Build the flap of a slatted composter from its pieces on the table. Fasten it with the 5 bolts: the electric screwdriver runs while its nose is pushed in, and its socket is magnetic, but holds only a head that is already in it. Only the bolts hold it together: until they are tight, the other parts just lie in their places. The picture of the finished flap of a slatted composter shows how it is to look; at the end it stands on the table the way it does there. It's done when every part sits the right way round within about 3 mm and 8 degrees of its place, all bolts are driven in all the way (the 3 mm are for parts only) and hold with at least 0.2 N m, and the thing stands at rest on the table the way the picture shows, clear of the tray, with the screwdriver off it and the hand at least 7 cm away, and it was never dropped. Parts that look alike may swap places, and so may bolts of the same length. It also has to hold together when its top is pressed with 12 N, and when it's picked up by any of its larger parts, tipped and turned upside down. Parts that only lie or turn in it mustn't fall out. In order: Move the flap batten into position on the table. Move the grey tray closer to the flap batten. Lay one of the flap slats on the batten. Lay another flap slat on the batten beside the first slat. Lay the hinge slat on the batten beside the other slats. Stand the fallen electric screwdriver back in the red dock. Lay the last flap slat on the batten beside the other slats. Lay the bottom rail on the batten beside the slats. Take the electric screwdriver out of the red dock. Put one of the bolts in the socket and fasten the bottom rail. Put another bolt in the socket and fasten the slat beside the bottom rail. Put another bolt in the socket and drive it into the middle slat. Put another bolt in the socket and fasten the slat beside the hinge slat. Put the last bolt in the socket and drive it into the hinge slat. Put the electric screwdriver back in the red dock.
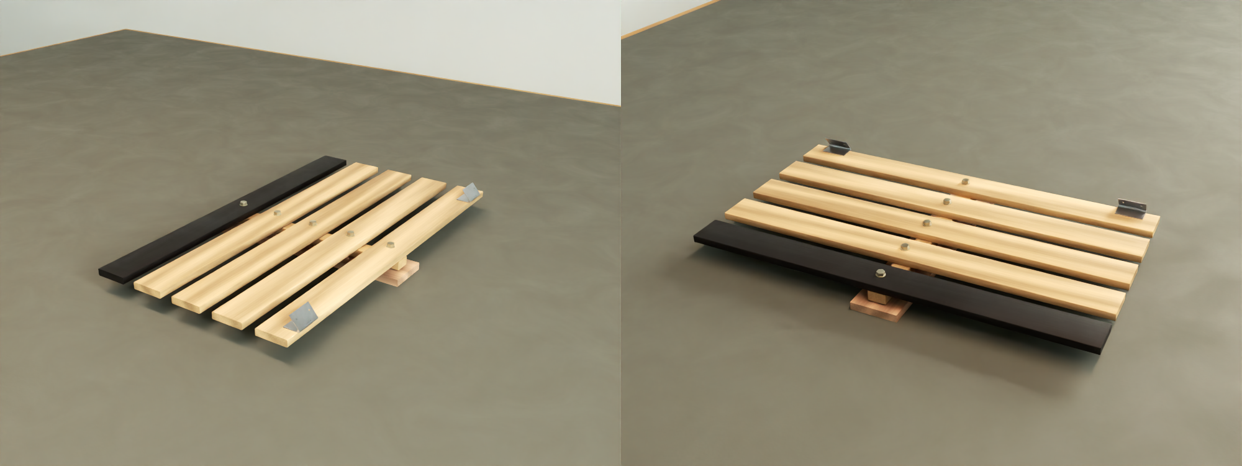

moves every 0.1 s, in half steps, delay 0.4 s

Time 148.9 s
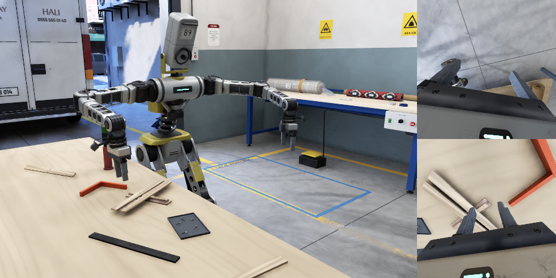C514 R412619573507600500443504582049e363550628 L598619679500600499517499401110e573553746

R401492543504556493500
R405494541504554493504
R412496539504548495500
R428494532503540497500
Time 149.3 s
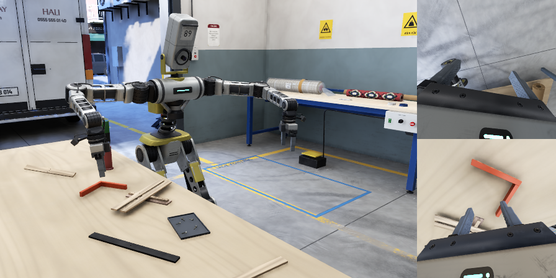C514 R391617582511599498481504598060e350544644 L598619679500600499517499401110e573554746

R447496521503530497500
R466498513501520498500
R484500507
R495500503500502500505e498506506
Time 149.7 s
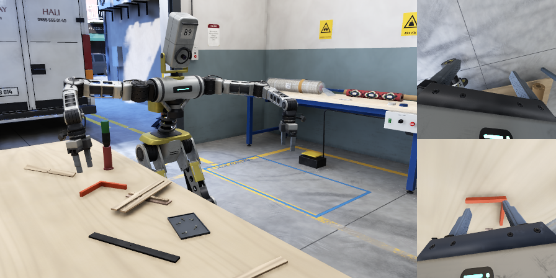C514 R371616591515599495521502598070e342539660 L598619679500600499517499401110e573553746

hold
R500500500500500500497
hold
hold
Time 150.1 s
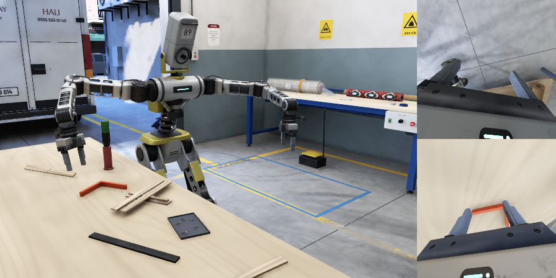C514 R362615595516599493536501593070e341537665 L598619679500600499517499401110e573553746

hold
hold
hold
hold
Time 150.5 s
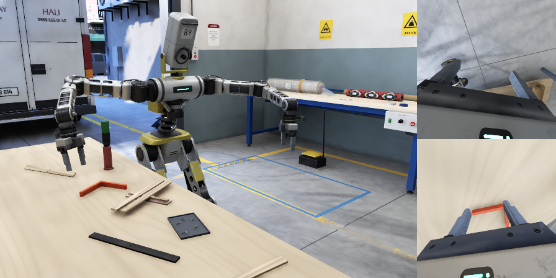C514 R362615595516598493536501593072e341538666 L598619679500600499517499401110e573553746

B497500500
B487500499
R496500502 L498500499 B472500497
R493500505 L495496496 B458500496
R492500506 L494496495500502500500 B447500495
R495500503 L498498496 B441500494
R495500503500502500500 L500500497 B439501494
B441501494
